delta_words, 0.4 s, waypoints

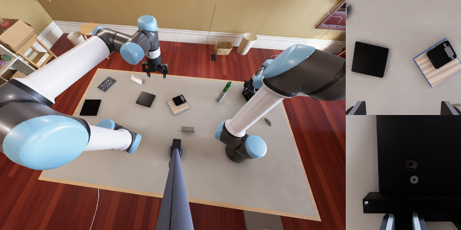R 620 804 597, 1 100 1, 26 0 -97, 18. L -99 541 517, 0 100 0, 99 0 -12, 85. Camera 842, 0 91 42, 100 0 0

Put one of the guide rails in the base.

R left 46 near 76 tipnear 1 ccw 26 close 18 L right 0 tipaway 0
